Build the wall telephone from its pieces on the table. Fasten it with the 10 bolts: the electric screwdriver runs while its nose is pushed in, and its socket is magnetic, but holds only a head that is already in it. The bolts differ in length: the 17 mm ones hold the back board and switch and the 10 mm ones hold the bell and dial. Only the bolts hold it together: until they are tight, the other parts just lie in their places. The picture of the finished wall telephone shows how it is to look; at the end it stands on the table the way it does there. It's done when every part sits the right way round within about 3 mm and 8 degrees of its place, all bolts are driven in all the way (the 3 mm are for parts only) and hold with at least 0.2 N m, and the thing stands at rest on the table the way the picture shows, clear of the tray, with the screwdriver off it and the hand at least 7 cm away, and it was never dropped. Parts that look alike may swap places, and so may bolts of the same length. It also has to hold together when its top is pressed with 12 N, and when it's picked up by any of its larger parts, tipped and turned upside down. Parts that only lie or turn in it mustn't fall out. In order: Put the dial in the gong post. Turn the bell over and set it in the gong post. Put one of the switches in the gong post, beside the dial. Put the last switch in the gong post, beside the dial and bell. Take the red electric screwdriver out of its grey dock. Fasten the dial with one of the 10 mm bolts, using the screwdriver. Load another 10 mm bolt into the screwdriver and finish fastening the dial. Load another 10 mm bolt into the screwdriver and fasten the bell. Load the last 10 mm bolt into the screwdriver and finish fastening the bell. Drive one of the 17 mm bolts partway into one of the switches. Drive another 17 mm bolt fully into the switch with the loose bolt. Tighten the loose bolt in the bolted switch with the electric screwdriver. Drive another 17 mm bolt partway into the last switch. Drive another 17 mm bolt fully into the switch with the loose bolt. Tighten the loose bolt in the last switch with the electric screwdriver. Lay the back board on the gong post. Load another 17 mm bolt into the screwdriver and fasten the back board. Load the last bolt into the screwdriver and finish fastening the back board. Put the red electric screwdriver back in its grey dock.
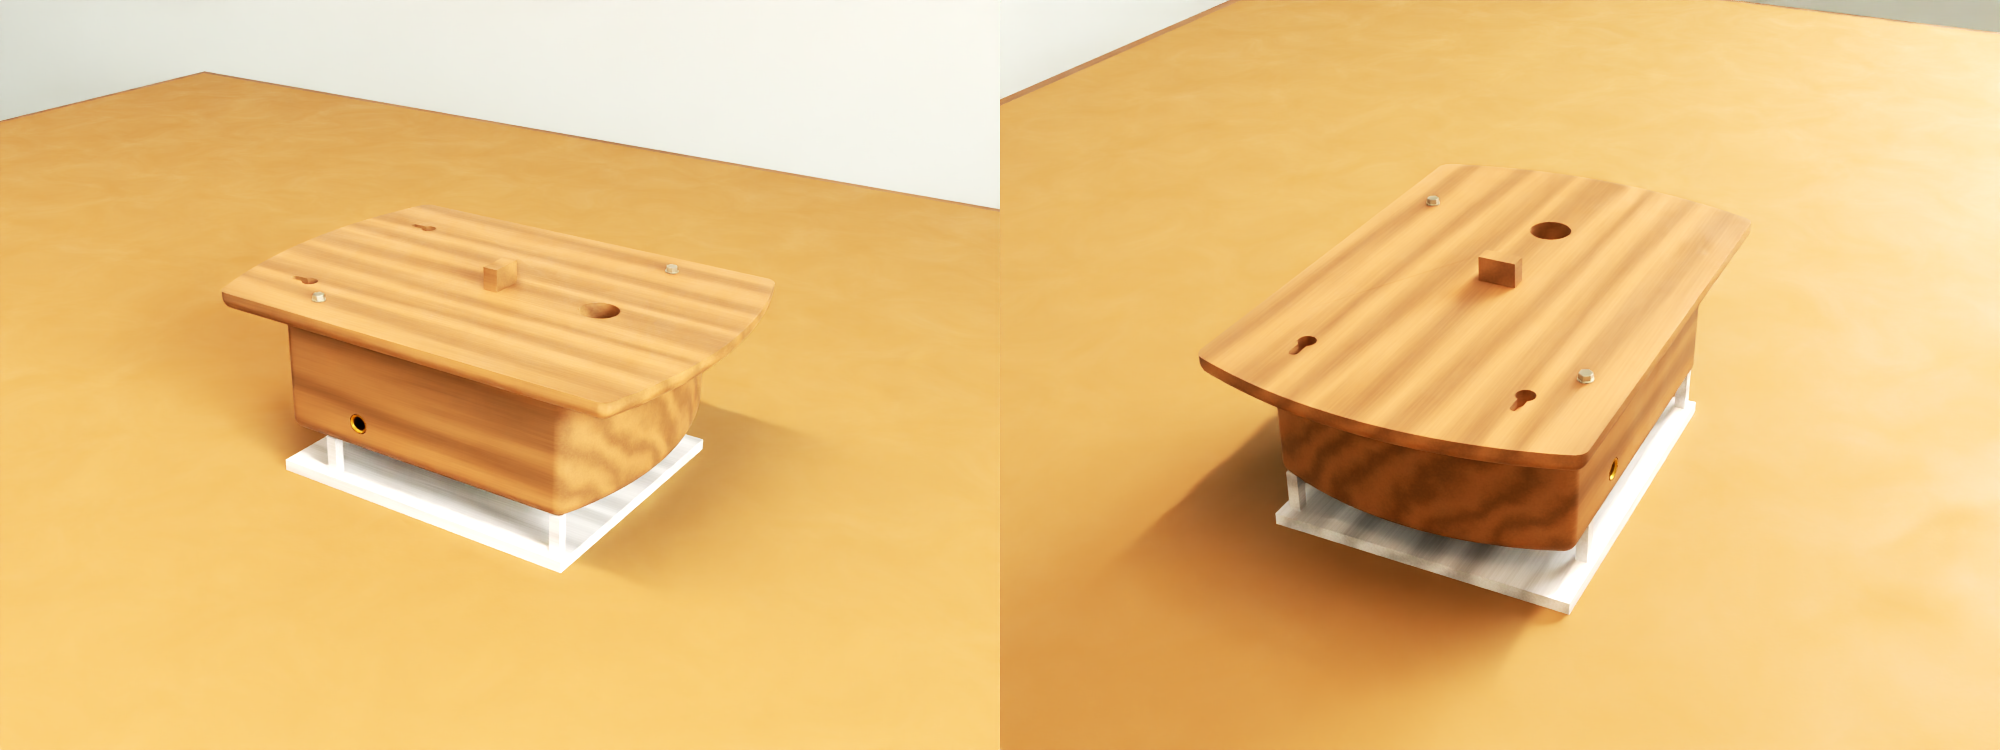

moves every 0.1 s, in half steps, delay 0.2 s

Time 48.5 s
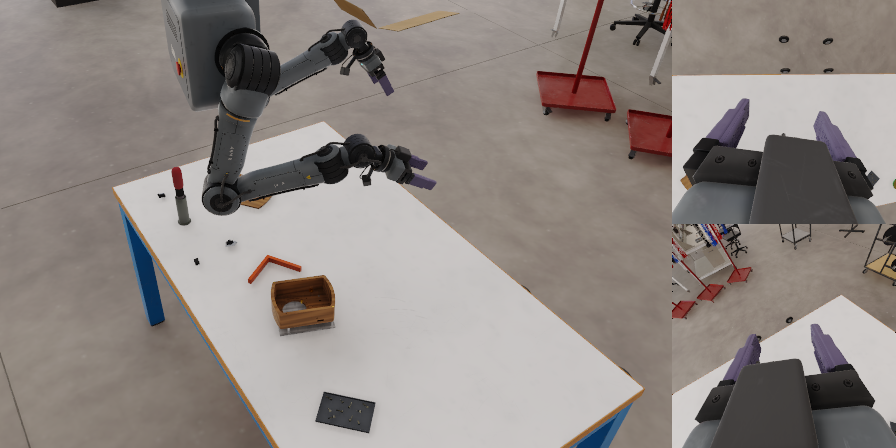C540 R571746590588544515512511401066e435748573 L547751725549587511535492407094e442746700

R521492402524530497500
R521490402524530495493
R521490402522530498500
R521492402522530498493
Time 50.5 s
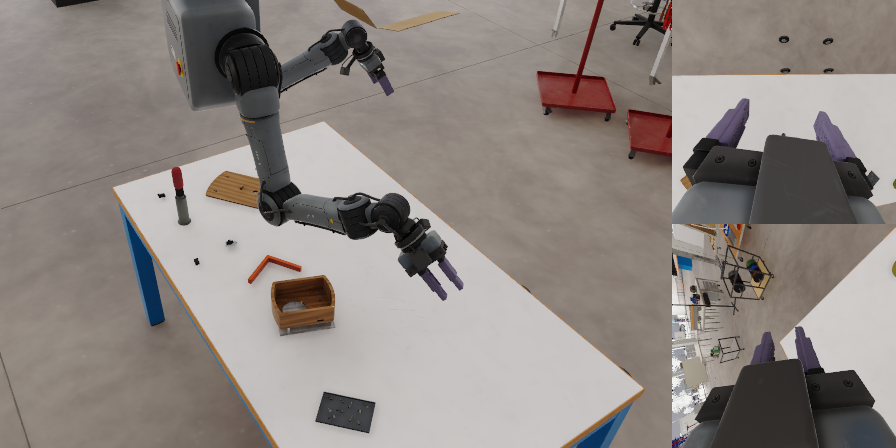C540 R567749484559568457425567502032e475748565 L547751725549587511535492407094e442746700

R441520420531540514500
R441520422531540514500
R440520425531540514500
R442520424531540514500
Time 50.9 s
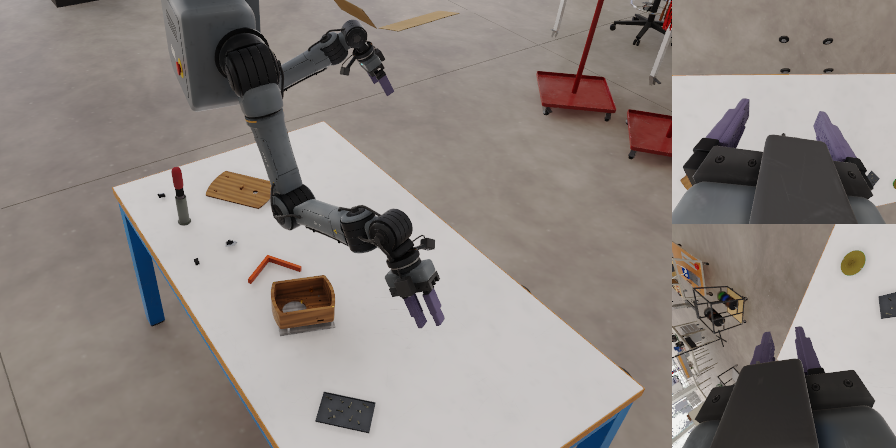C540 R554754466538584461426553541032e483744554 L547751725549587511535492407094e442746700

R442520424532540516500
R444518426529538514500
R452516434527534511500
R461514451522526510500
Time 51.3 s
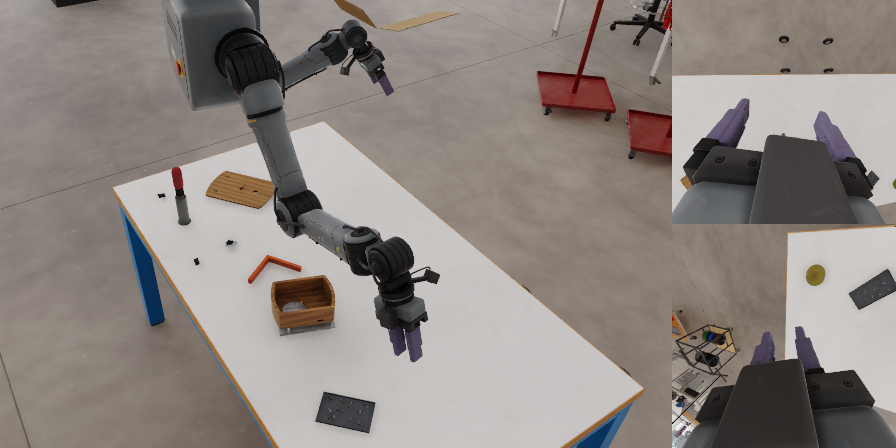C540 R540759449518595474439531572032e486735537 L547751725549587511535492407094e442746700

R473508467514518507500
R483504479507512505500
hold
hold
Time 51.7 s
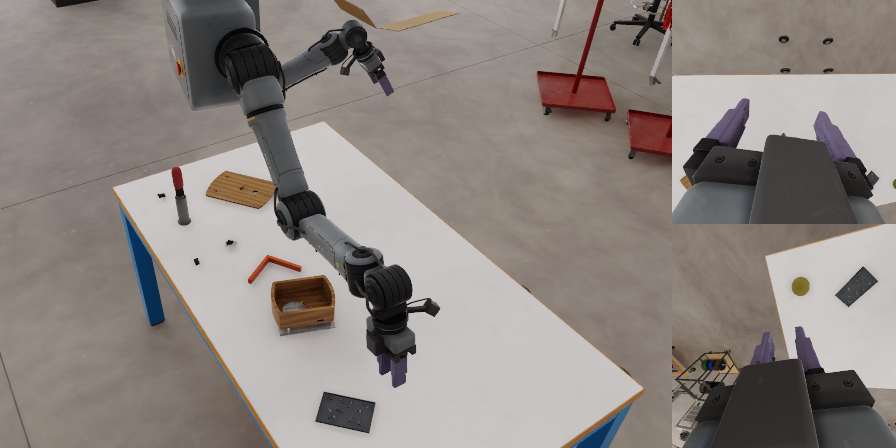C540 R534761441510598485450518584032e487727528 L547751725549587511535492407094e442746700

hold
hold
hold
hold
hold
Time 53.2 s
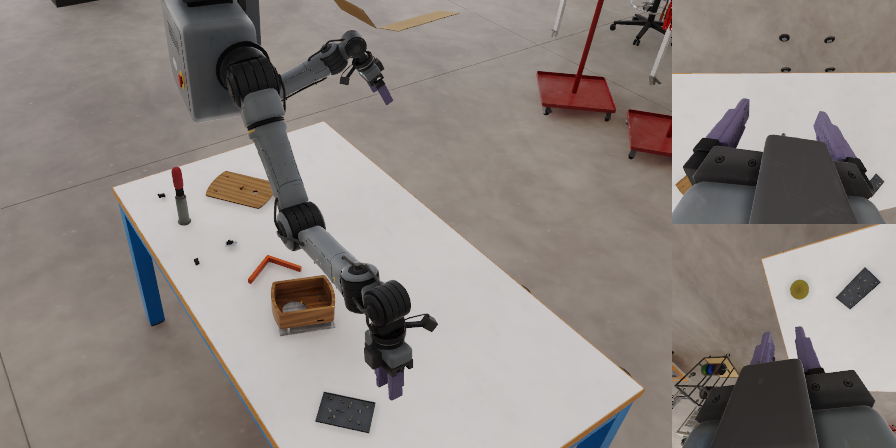C540 R534772441510598485450518584032e487739527 L547761725549587511535492407094e442757700

R500558500e502562498 L500560500e502564502
R500564500e501572496 L500564500e504574501
R500568500e503582495 L500566500e506584501
R500570500e505590493 L498568500e511594502
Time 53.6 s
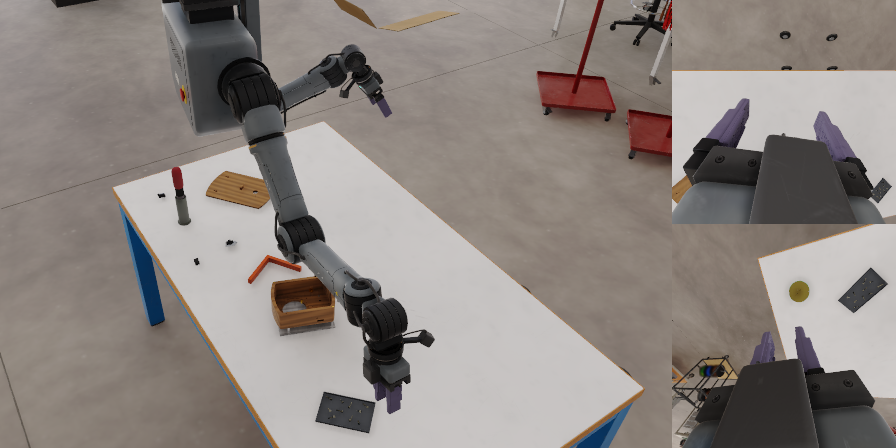C540 R534785441510598484450519584032e487750528 L547774725548587511535492407094e441768700

R500572500e504602491 L500572500e515606503
R500574498e506612489 L500574498e519618504
R502574498e509624484 L500576498e520632506
R502576498e510636482 L500578500e522646510
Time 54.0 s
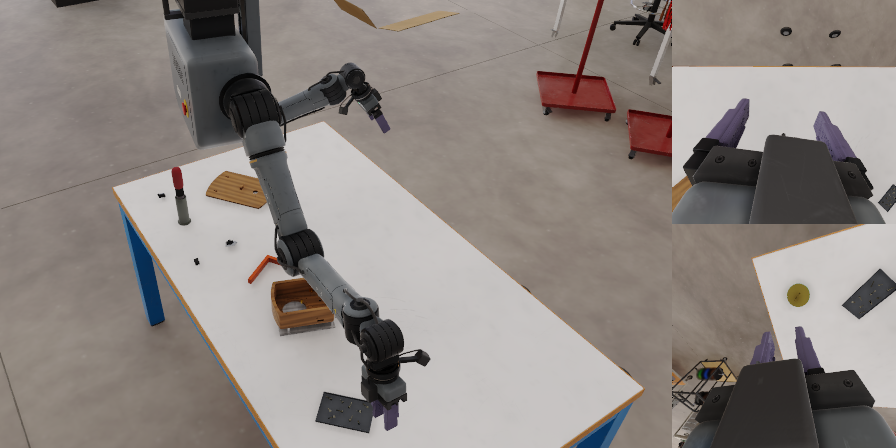C540 R534801441510598484450519584032e486761529 L547790725549587511535492407094e439778699

R502578498e512648479 L500576502e527660511
R502576498e514660477 L498576502e533672512
R502574498e513670475 L498576500e539684510
R501572496e515680472 L500574498e545694509
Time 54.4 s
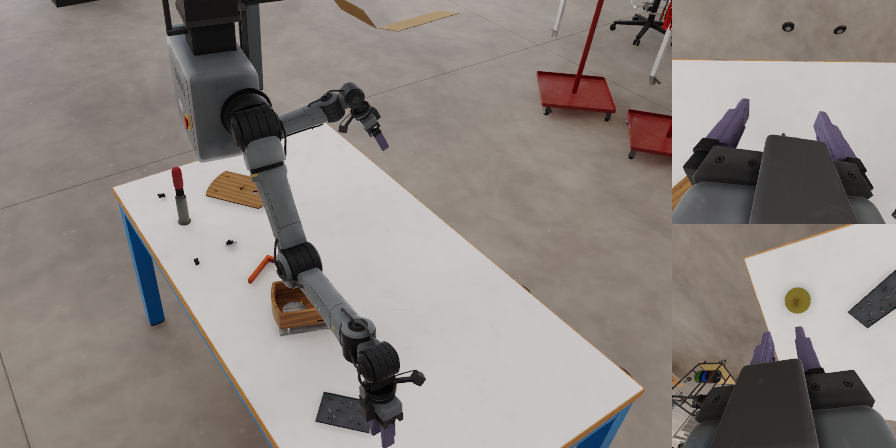C540 R534818441510598483450520584032e485773531 L547807725548587512536493407094e436789699

R503570493e518690470 L500572498e549704508
R503568495e520698467 L500568500e553714510
R503566495e519706465 L498564500e555722511
R503562495e519710463 L498562500e556728513
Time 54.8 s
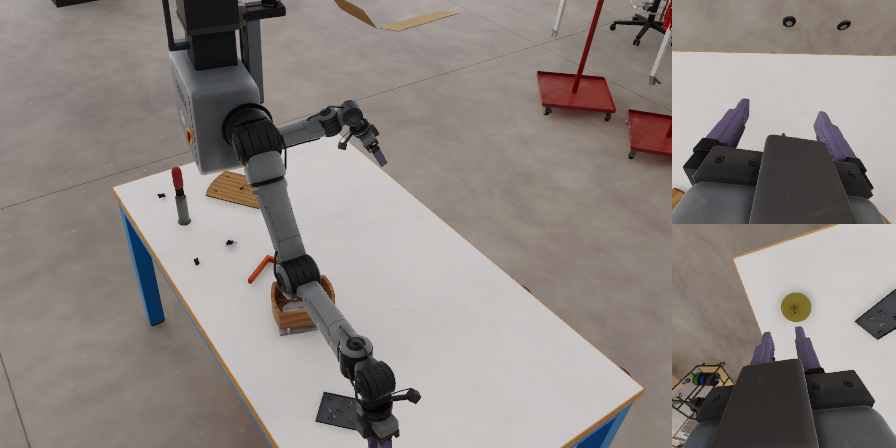C540 R533834441511598482450521584032e485783532 L547824725548587511535492407094e435800698

R505558493e521714463 L498558498e558732515
R505552493e523716461 L500554498e560736514
R505548493e523716461 L500548500e562736514
R505544493e523714461 L500544500e562734514
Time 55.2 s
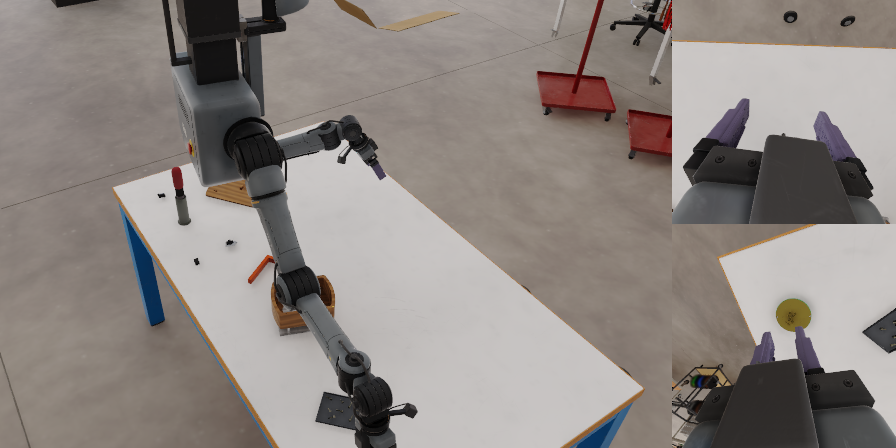C540 R533848442511598481450522584032e484794532 L547837725548587511535492407094e434810698

R505538493e522708459 L498538500e562728516
R504530491e522702459 L498532500e562722514
R502524491e523692461 L500524500e562710514
R503518493e521680461 L500518498e562698514
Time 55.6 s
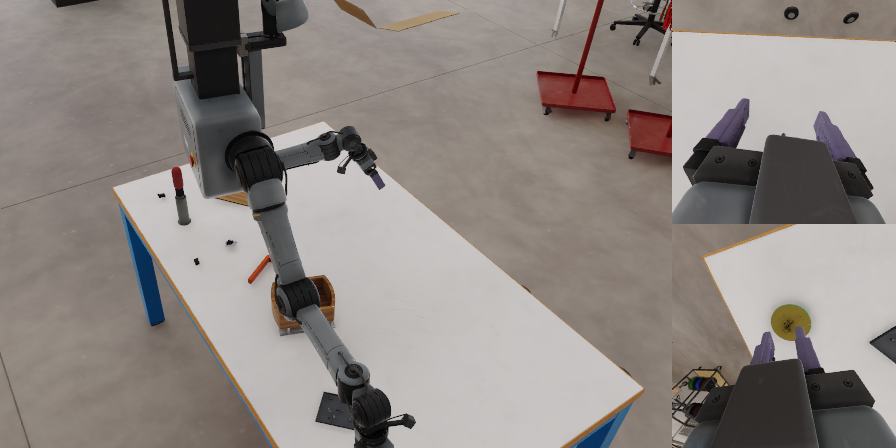C540 R533857442511598481450522584032e484804532 L547847725548587511535492407094e434820698

R505512495e521664463 L500512500e558682515
Re521646463 L500506500e556664513
R503502495e519628465 Le553646511
Re518612468 Le547626511
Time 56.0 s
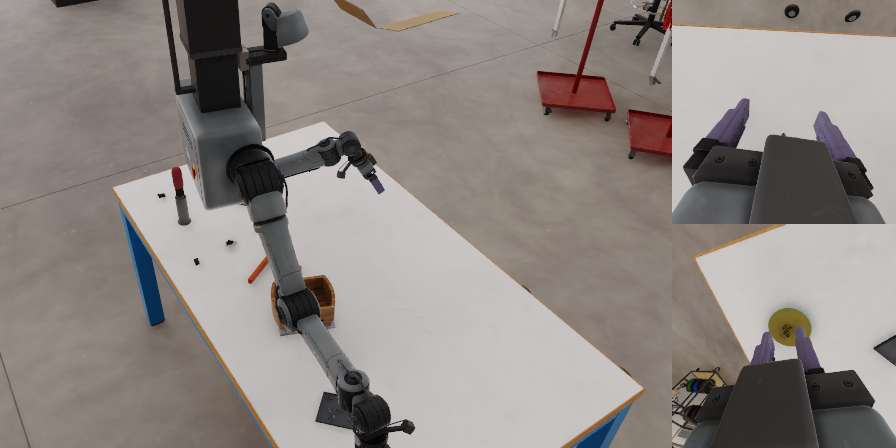C540 R533861442511598482450521584032e485813531 L547850725548587511535492407094e436829699

Re516604470 Le545620511
Re516608470 Le545622511
Re516608470 Le545624511
Re516608470 Le545624511
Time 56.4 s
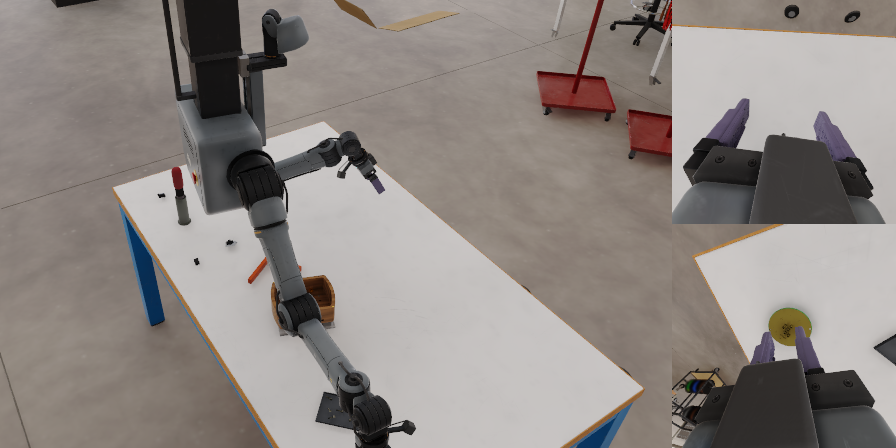C540 R534860441511598482450521584032e485813531 L547850725548587511535492407094e436830699

Re516608470 Le545624511
L498500500
hold
hold
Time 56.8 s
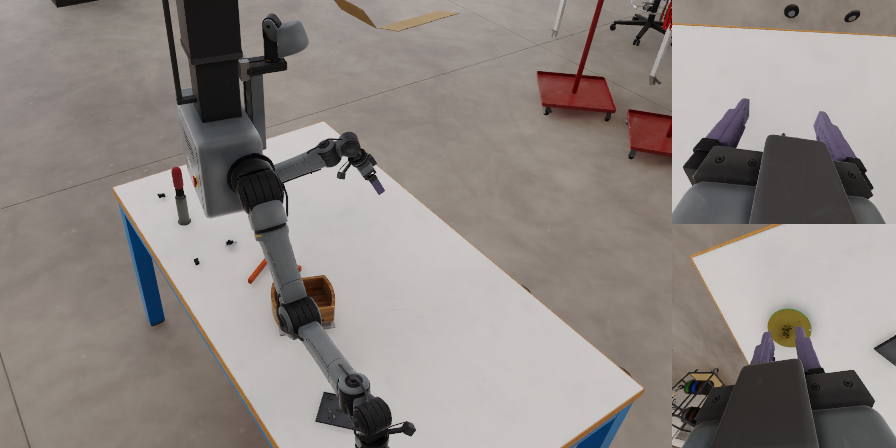C540 R534861441510598483450519584032e486817529 L547851725548587511535492407094e438835700

hold
hold
hold
hold
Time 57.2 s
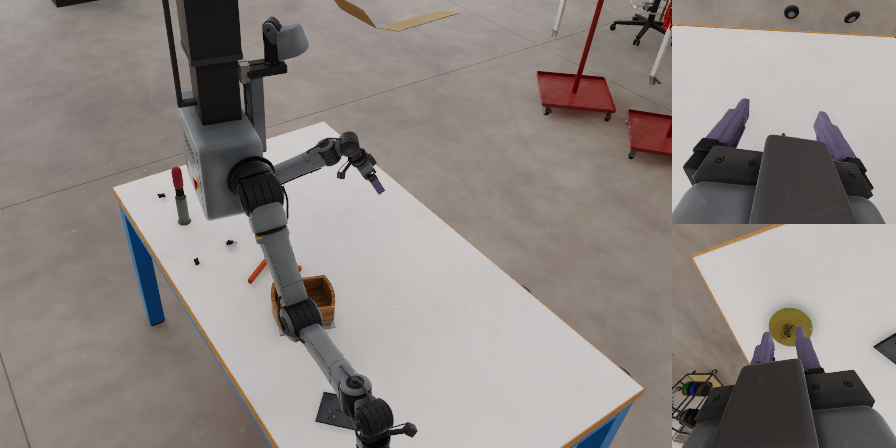C540 R534861441510598485450518584032e486816529 L547850725549587511535492407094e438834700

hold
hold
hold
hold
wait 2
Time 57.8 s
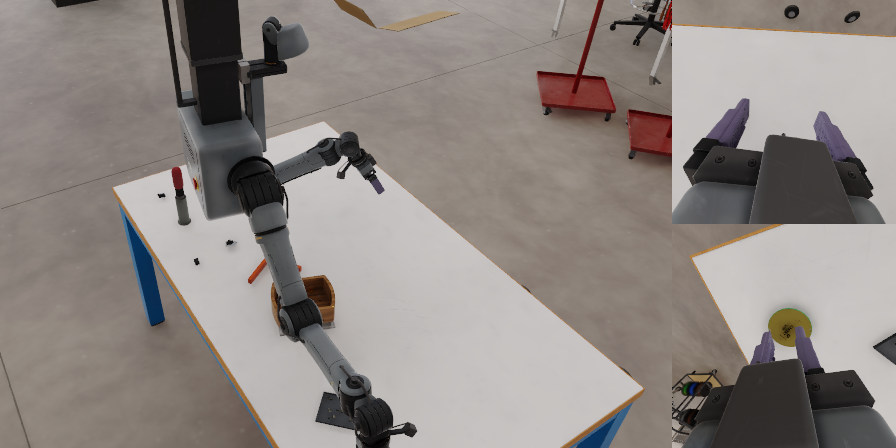C540 R534861441510598484450518584032e486816529 L547850725549587511535492407094e438834700

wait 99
R502502500502504502500
R506506499507512503500
R512512500511524502500
R521520502515536505500
R525524501518544507500
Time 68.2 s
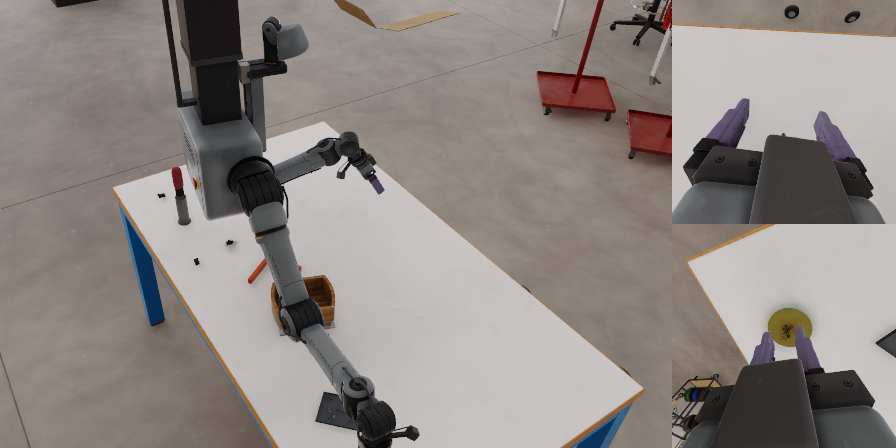C540 R535863441507599489458513590032e488814527 L547850725549587511535492407094e438834700

R522522499515540505500
R515516501511528504500
R507508503507514503500
hold
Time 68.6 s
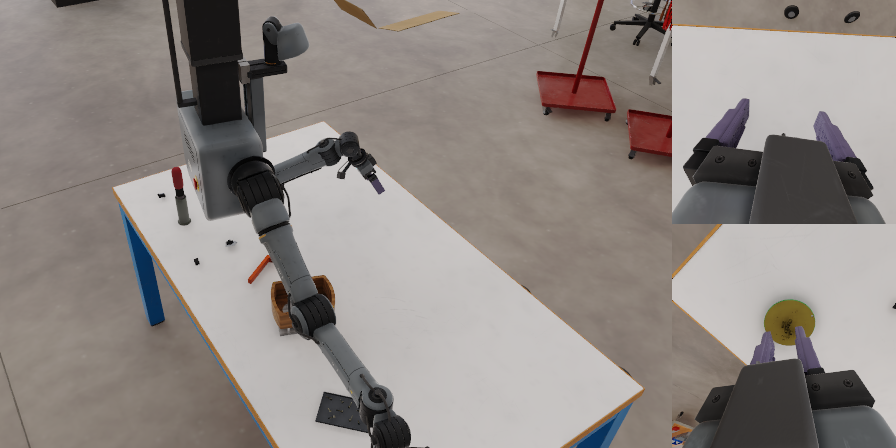C540 R540867441501600499485501599032e495802520 L547850725549587511535492407094e438834700

R500500502
hold
hold
hold
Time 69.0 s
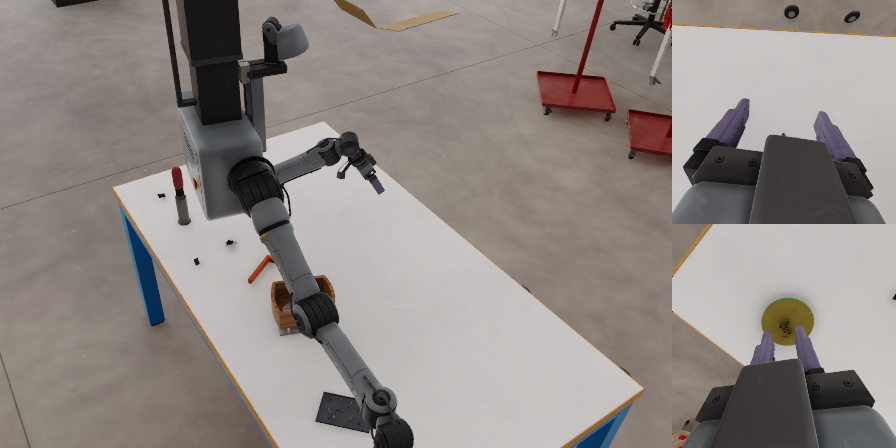C540 R540868442500600500487500599032e496801520 L547850725549587511535492407094e438834700

hold
hold
hold
R500500500500502500500
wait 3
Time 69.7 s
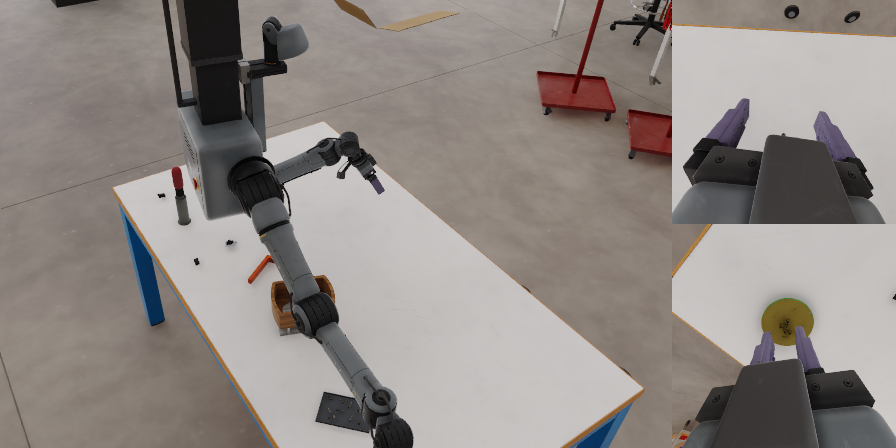C540 R540868442500600500488500599032e496801520 L547850725549587511535492407094e438834700

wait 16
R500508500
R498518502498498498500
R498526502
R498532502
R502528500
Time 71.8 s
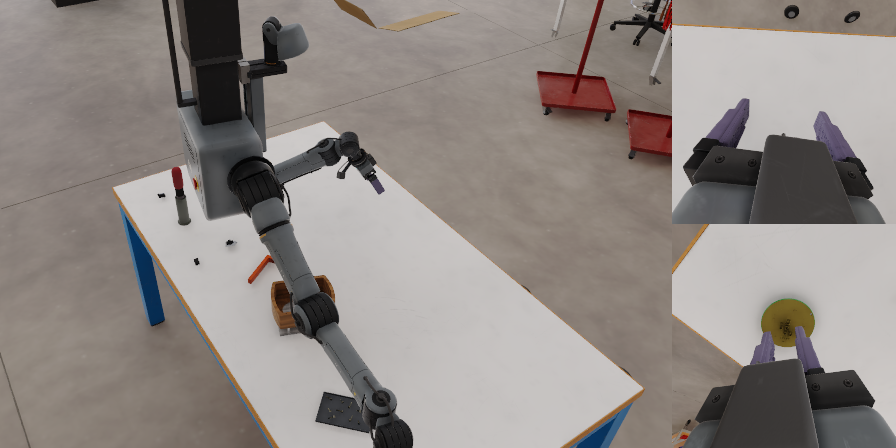C540 R540870442501600499487501599032e496802520 L547850725549587511535492407094e438834700

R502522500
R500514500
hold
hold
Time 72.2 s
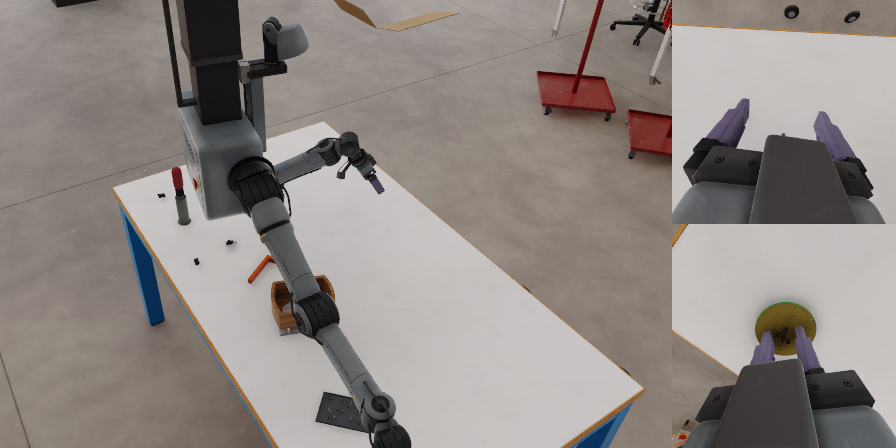C540 R540876442501600499487501599032e496800519 L547850725549587511535492407094e438834700

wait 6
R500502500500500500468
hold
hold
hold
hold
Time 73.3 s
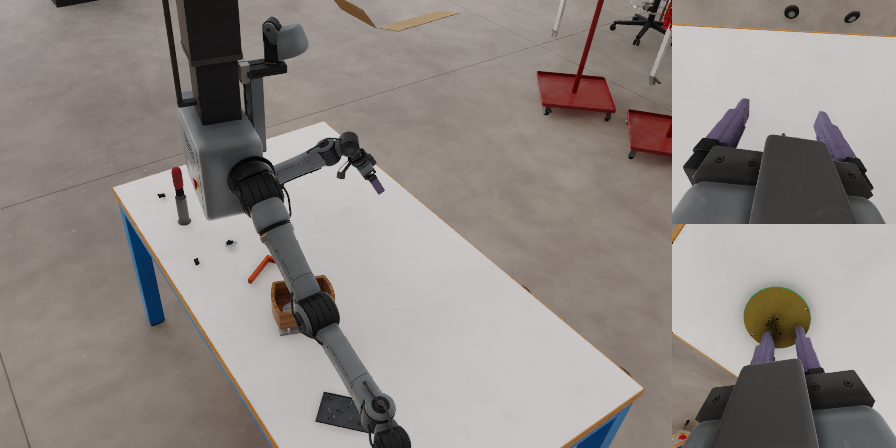C540 R540876442501600499487501599032e496800519 L547850725549587511535492407094e438834700

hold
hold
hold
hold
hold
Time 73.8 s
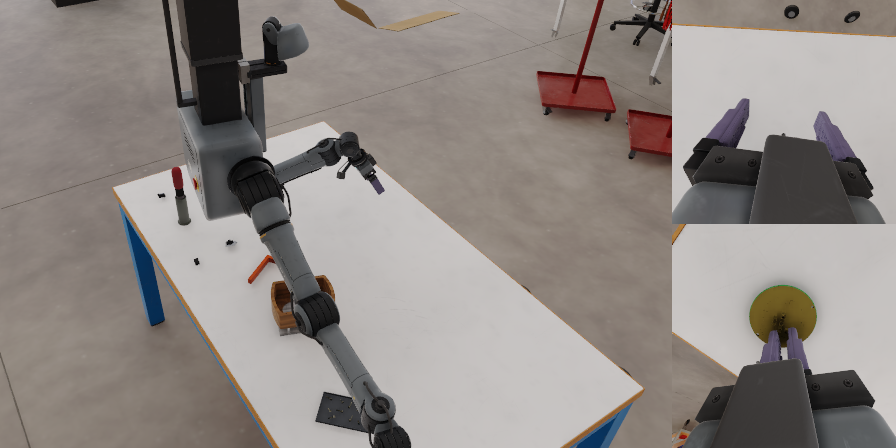C540 R540876442501600499487501599014e496800519 L547850725549587511535492407094e438834700

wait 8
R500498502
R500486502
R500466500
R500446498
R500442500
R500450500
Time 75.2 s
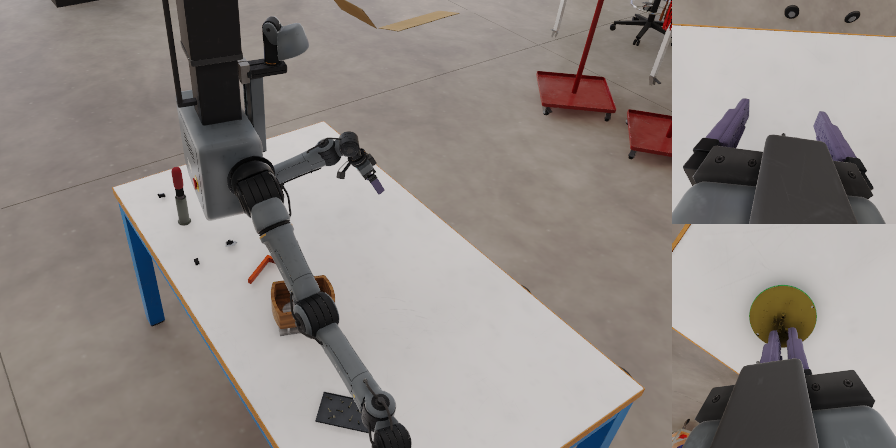C540 R540871442501600499487501599014e496803521 L547850725549587511535492407094e438834700

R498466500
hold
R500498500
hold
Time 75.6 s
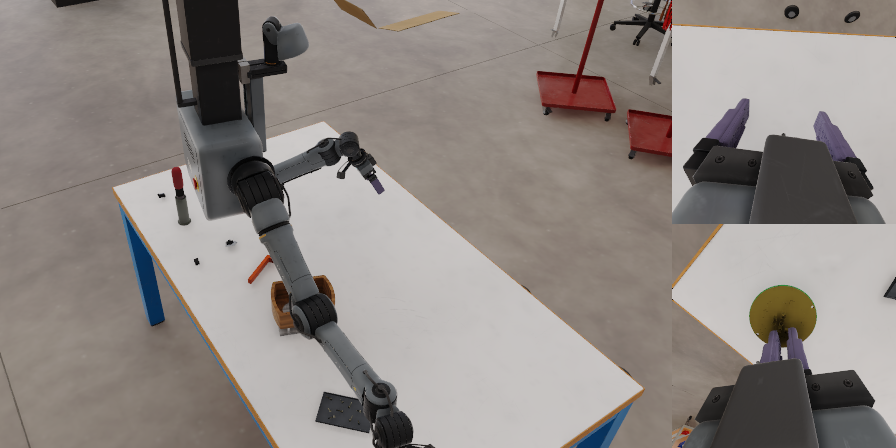C540 R539862442501600499487501599014e495804521 L547850725549587511535492407094e438834700

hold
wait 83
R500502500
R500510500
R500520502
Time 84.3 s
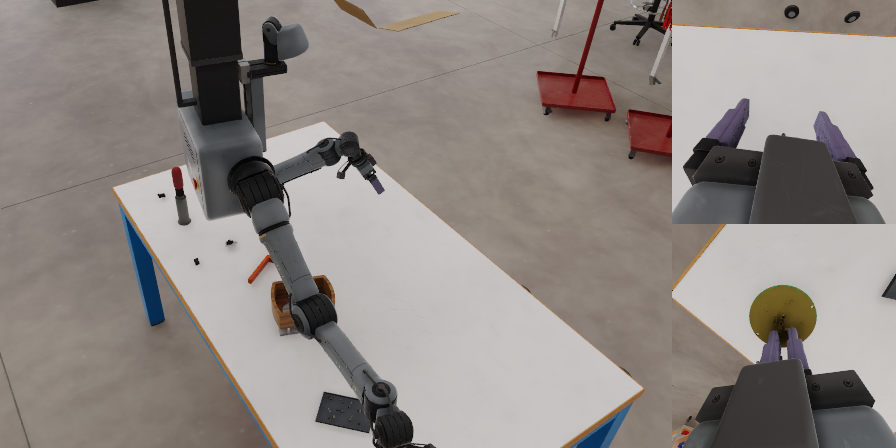C540 R540862442501600499487501599014e495804521 L547850725549587511535492407094e438834700

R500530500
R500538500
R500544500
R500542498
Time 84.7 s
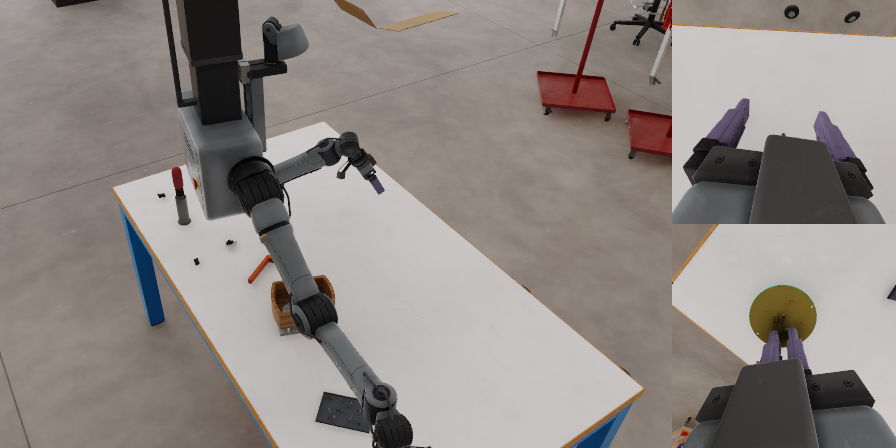C540 R539867442501600499487501599014e496803521 L547850725549587511535492407094e438834700

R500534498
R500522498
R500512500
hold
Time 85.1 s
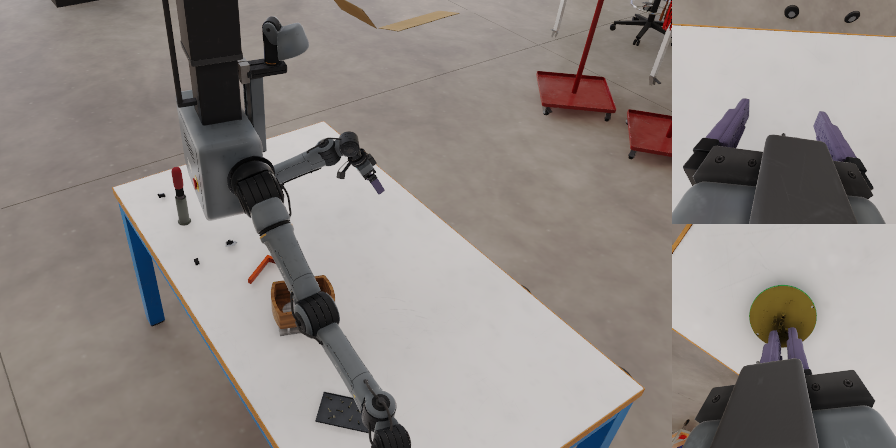C540 R539876442501600499487501599014e497801519 L547850725549587511535492407094e438834700

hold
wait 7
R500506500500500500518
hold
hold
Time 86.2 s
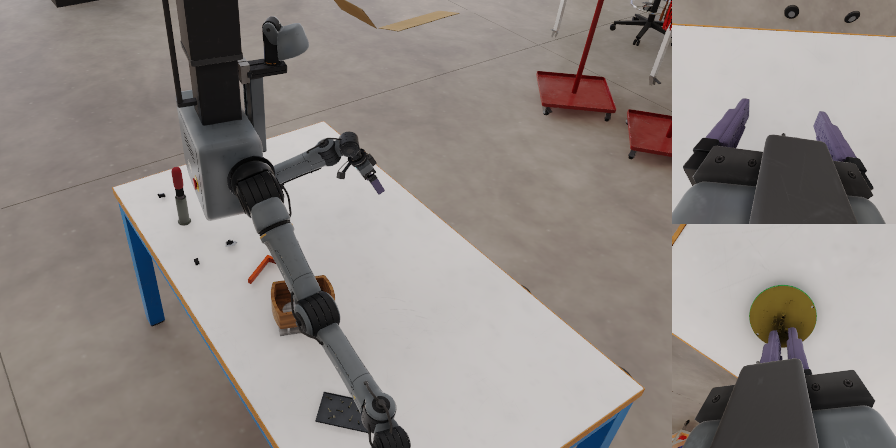C540 R539876442501600499487501599014e497800519 L547850725549587511535492407094e438834700

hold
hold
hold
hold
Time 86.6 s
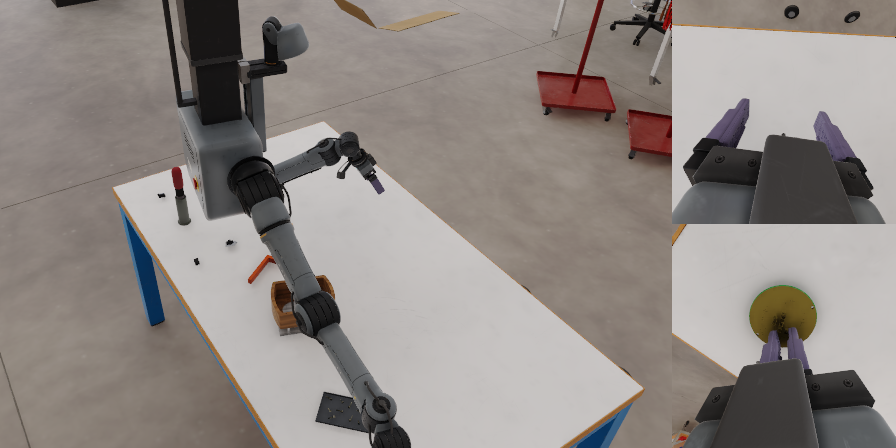C540 R540876442501600499487501599028e497800519 L547850725549587511535492407094e438834700

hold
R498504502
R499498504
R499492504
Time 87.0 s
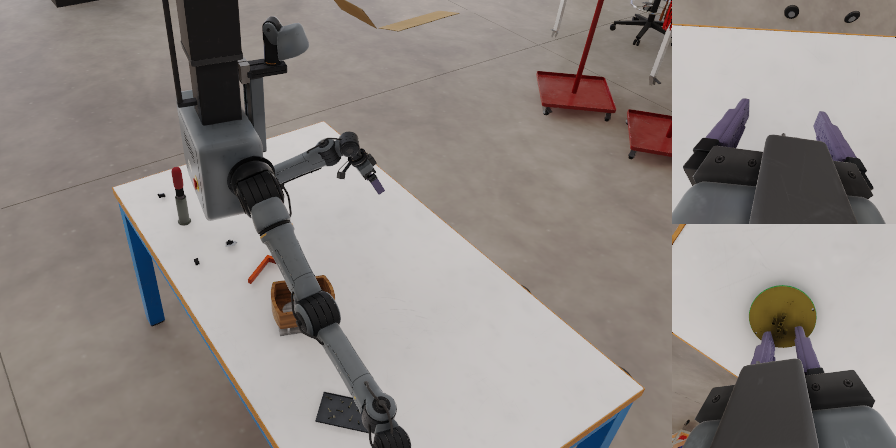C540 R540876442501600499487501599031e497800519 L547850725549587511535492407094e438834700

R496480501
R491472498
R483472495
R474476495
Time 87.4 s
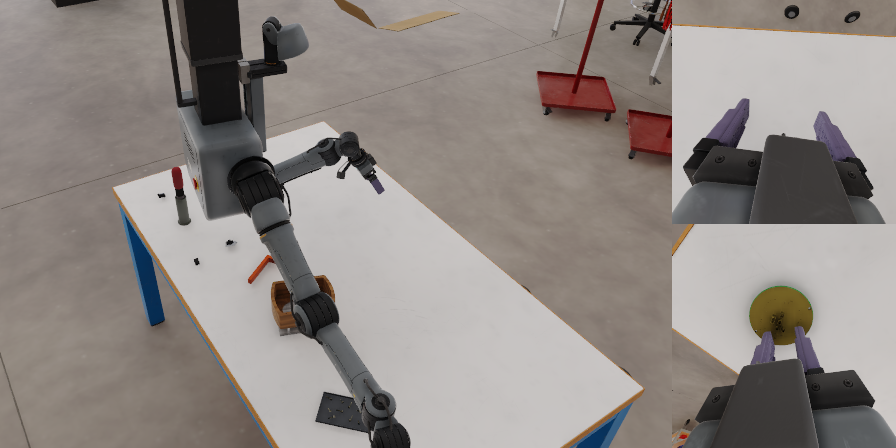C540 R539872442501600499487501599032e496803521 L547850725549587511535492407094e438834700

R476480495
R483488497
R491494498
hold
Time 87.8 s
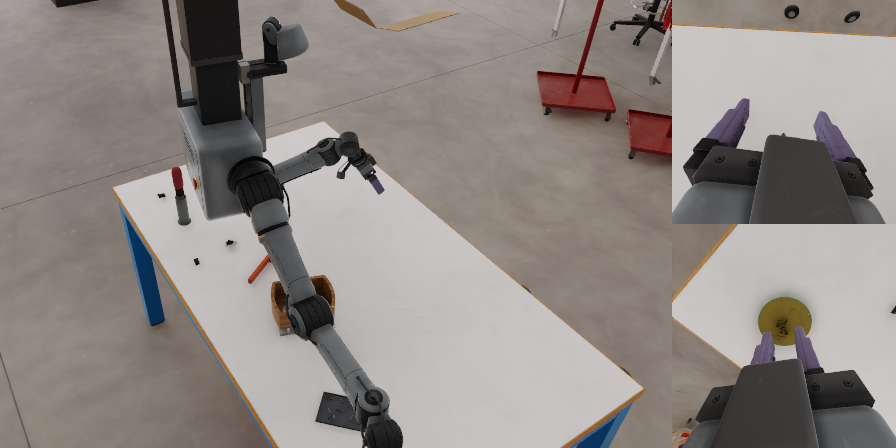C540 R534868441501600499487501599032e493806522 L547850725549587511535492407094e438834700

hold
R500498500
hold
hold
